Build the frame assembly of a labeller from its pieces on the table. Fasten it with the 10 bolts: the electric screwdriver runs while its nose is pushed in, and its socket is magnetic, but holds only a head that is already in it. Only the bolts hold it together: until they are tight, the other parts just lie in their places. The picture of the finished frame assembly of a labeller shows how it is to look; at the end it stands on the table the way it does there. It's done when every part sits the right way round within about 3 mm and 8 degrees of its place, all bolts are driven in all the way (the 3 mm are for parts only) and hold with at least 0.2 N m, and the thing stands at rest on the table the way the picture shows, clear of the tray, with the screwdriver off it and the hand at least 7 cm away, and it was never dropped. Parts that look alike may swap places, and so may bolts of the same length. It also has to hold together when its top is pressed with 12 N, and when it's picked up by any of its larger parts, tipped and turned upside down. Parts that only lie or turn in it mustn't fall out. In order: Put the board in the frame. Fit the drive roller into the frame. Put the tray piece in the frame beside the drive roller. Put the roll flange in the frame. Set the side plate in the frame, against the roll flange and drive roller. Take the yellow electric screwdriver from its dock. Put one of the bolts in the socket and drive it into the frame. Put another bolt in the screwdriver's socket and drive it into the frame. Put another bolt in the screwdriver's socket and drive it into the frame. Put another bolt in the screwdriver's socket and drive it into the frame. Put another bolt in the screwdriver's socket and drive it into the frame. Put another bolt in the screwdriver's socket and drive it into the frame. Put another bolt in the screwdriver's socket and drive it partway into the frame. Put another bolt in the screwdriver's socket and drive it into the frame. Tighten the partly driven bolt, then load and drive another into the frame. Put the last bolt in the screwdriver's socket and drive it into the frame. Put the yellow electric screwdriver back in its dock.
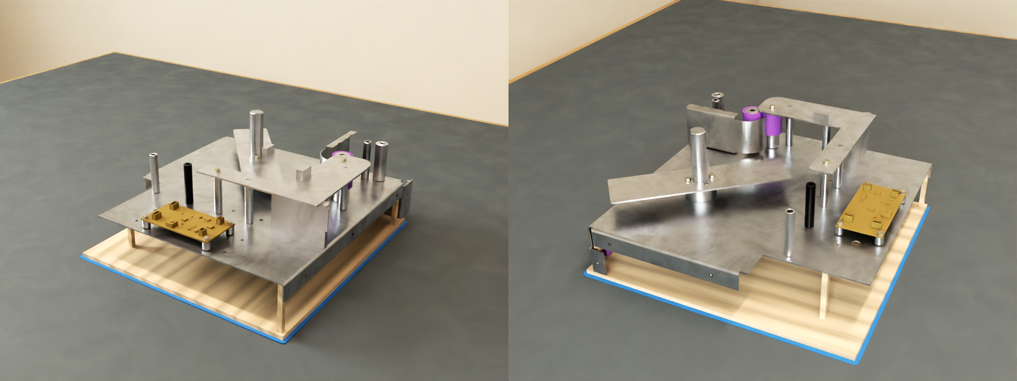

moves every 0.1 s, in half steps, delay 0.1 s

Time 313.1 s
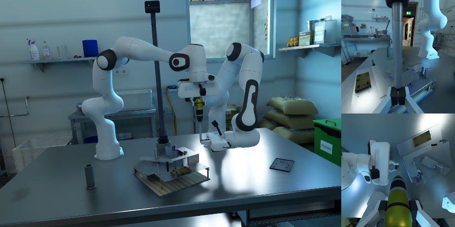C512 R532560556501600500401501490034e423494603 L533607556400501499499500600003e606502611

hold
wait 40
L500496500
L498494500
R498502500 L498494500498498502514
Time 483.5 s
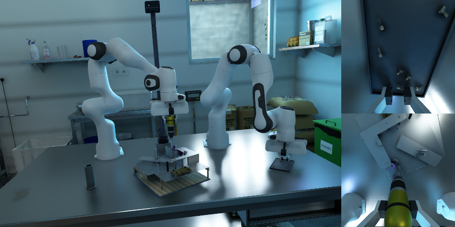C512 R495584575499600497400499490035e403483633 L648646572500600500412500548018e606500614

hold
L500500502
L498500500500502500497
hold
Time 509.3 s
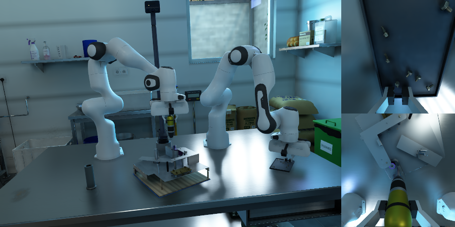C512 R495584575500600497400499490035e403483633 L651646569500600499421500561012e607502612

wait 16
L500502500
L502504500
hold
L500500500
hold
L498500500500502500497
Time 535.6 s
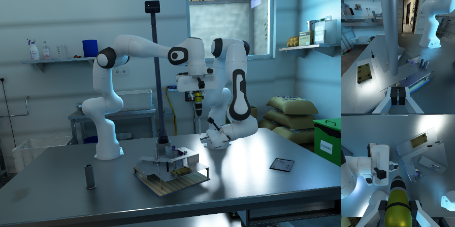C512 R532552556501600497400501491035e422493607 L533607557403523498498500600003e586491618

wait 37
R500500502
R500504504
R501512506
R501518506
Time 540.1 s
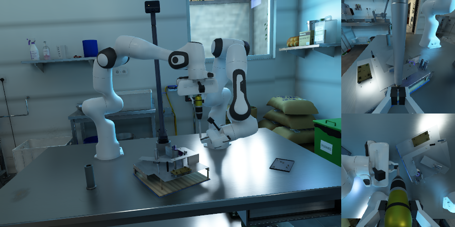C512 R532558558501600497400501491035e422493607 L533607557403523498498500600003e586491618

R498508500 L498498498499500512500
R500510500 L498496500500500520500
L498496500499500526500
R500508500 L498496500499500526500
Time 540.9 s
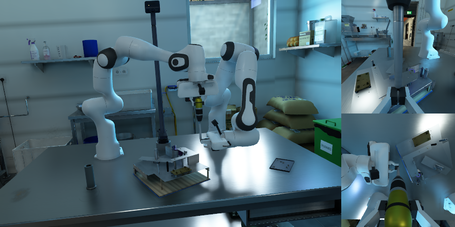C512 R532560558501600497400501491035e422493607 L533607557400501498498501600003e598499610

R502510500
R502508502
R500504502
R500500500
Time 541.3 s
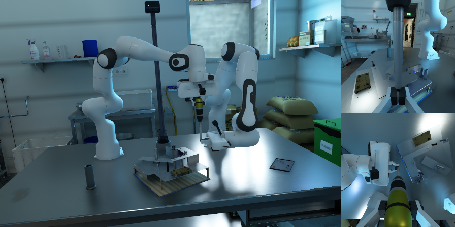C512 R533560558501600498400501490035e423493606 L533607557400500498498500600003e599499610

R500500500
R500500502
R498502500 L498498500
hold
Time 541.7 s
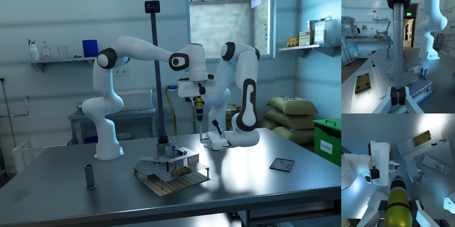C512 R533559558501600498400501491035e423493606 L533606557400499498498500600003e599499610

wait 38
R500502500
R500500500
R500500500 L500498500500500500515
R500500500 L500500500500500500509
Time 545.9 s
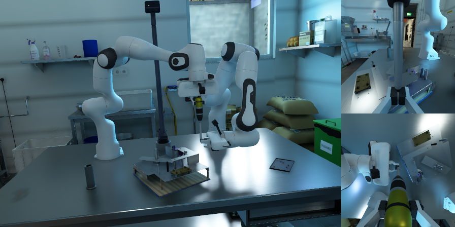C512 R532559558501600498400501491035e423493607 L533606557400500498498500600003e598499610

hold
hold
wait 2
R500496500
R500494500
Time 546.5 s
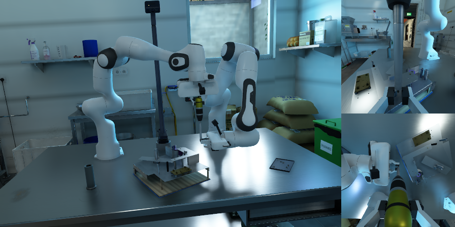C512 R532559558501600498400501491035e423493606 L533606557400499498498500600012e598499610

R500492500
R500484500
R500474502
R502464500
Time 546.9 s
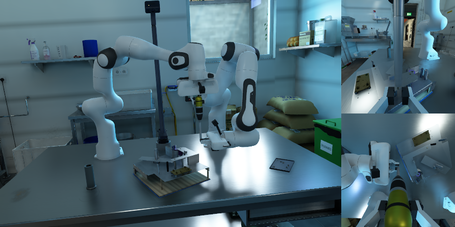C512 R532557558501600498400501491035e423493607 L533606557400499498498500600012e598499610

R502462498
R500470498
R500482500
R500492500
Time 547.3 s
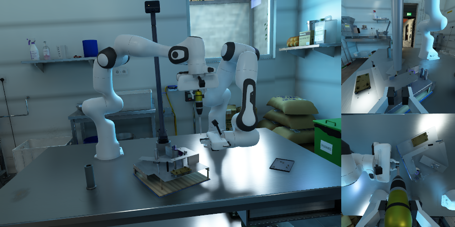C512 R532550558501600498400501491035e422493607 L533606557400499498498500600012e599499610

R500496500
hold
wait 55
R498500502 L504500500500500498503
R491502507 L514504498495500495500
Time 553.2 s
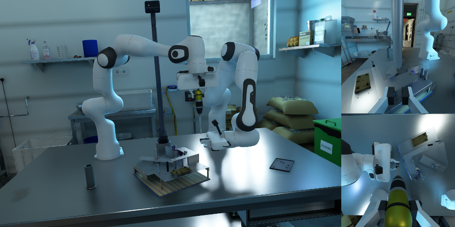C512 R533550558501600498400501491035e422493607 L533606557400499498498500600012e598499610

R478506515 L534510496490500485500
R455510526 L562520496480502472500
R436516536 L588526495473504461500
R421522546498500502500 L602530496470506455500
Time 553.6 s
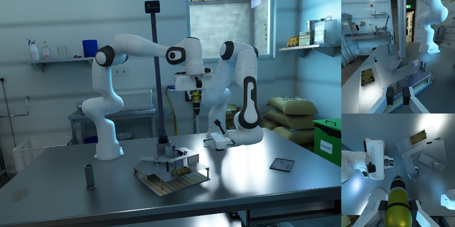C512 R528552561502600498400501490035e418490612 L540609556401510498499508600015e597497613

R416526551 L610530495468510452500
R412526553 L614528492468514450500
R412522553 L618528490470516449500
R416520551500500504500 L618530492472518449500
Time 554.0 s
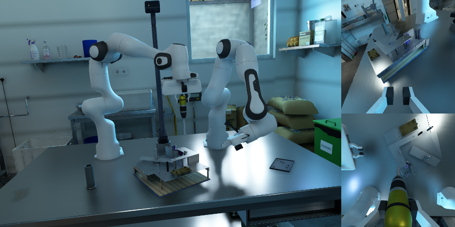C512 R510558571501600497400501490035e406484629 L563615555409542498512530595015e593492619

R423524548 L618532492474520449500
R444534537 L616532492476524449500
R464544522 L618532494478526448500e511502505
R483554508 L618532496480528450500
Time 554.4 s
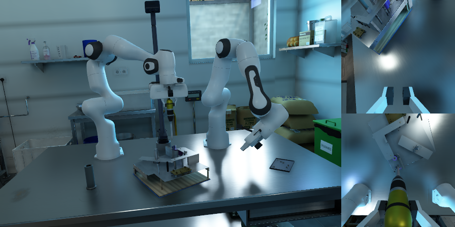C512 R495564581501600497400500490035e396483644 L588621554429571499538539584015e593491621

R494558503 L616532496482530450500
R496556502 L614530496484530450500
R496548500 L612530494486532449500
R498532500 L610530493490532449500
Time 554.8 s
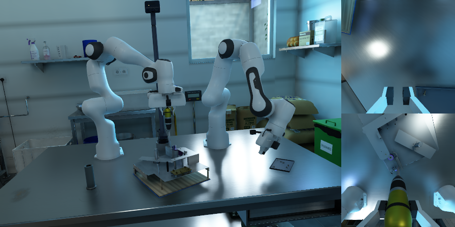C512 R492576582500600497400499491035e397483642 L612627553458591500567531567015e596492621

R500518502 L604532493492532451500
L592534493495528458500
L572534493498522468500
L542526495500512480500
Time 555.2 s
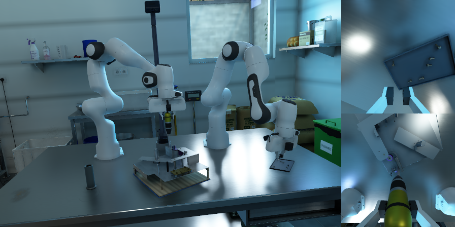C512 R492581582500600497400499491035e398483641 L634634552490599500587509548015e600496616

L518518500499506490500
hold
hold
hold
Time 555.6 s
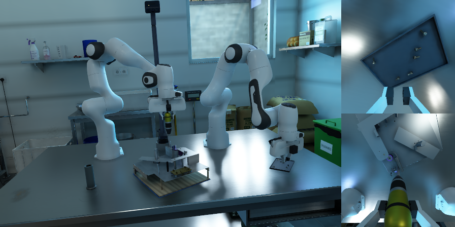C512 R492581582500600497400499491035e398483641 L640638551499600500591501542015e602499613

hold
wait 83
L502504500
R500500500 L502510500500502500500
R498504498 L502520500500504500500
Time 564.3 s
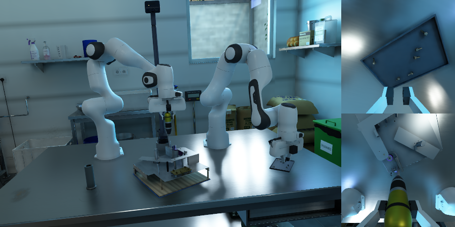C512 R492581582500600497400499491035e398483641 L640638551499600500590501543015e602499613

R498508498 L502530500500504500500
R498508498 L500532500500504500500
R498508500 L500526500500504500500
R498506500 L500516500
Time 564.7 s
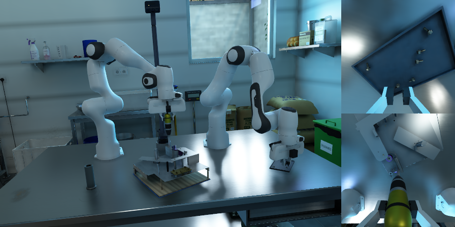C512 R492582582500600497400499491035e399483640 L641643551499600500592501540015e605502609

R500504502 L498510500
R500502500
R500502500 L500502500
R500502500
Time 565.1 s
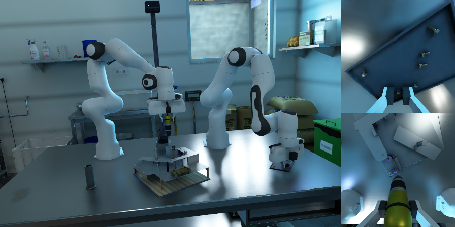C512 R491584582500600497400499491035e399483640 L640646551499600500592501539015e606504608

hold
hold
L500500500500500500497
L500500500500500500496
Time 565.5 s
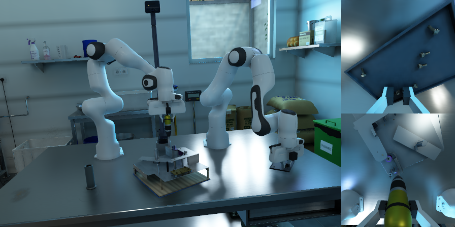C512 R491584582500600497400499491035e399483640 L640646551499600500592501539015e606504608

R500500500
L500500500500500500497
hold
hold
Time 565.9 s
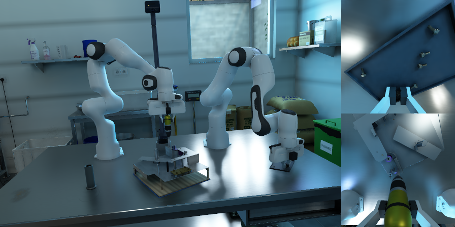C512 R491585582500600497400499491035e399483639 L641646551499600500592501539007e606504608

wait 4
L500498500
L498496502
L495496505
L493496511
L490498515
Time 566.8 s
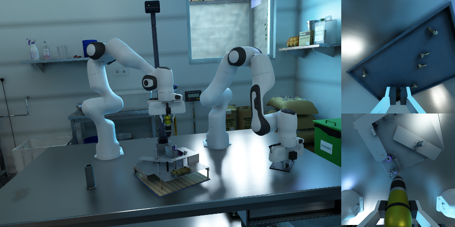C512 R491585582500600497400499491035e399483639 L640645552499600500592501539006e605504609

L492500515
L493502511
L497504506
hold
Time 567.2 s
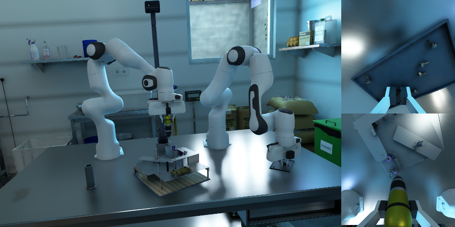C512 R491585582500600497400499491035e399483639 L638645554499600500592501539006e605502610

L500502500
L500502498500500500505
L500502500
hold
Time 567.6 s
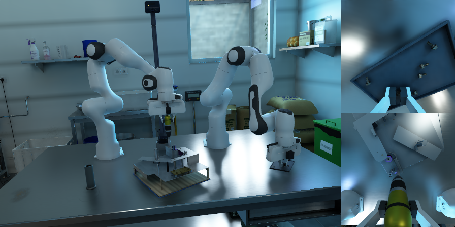C512 R491585582500600497400499491035e399483639 L638646555499600500592501539008e605503609

hold
hold
hold
L500498498
L501498494
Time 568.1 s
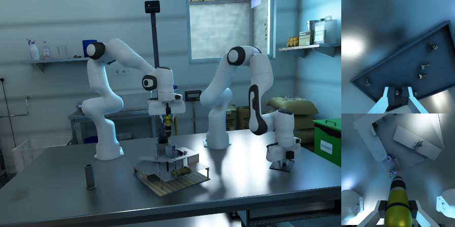C512 R491585582500600497400499491035e399483639 L638646555499600500592501539011e605503609

L505498489
L506498487
L506498485
L504500487
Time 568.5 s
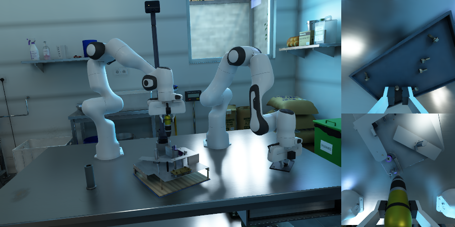C512 R491585582500600497400499491035e399483639 L639645552499600500592501539011e605503609

L505500491
L503500496
hold
hold
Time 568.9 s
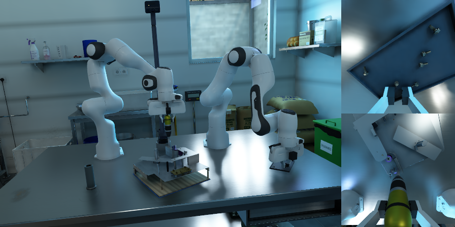C512 R491585582500600497400499491035e399483639 L640646551499600500592501539011e605504608

hold
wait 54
L500500500500502500500
L498500500500506500500
L498500498500510500500
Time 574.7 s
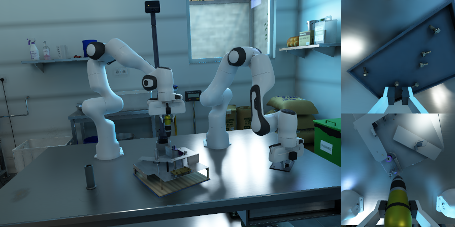C512 R491585582500600497400499491035e399483639 L640646551499600500592501538011e605504608

L496500497500516500500
L498502498500516500500
L498504500500512500500
L500502502500508500500
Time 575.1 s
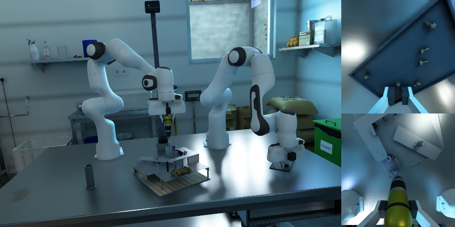C512 R491585582500600497400499491035e399483639 L639646550499600500596501528011e606504608

hold
hold
L500502500
hold
